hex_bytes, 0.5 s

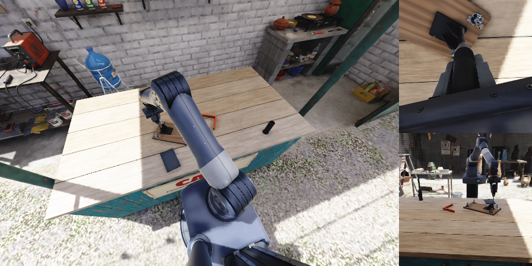R -285 668 574, -11 98 16, -82 0 -57, 32. Base. Camera 1604, 0 82 57, 100 0 0

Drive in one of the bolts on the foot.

811803847800800800FFF800800800
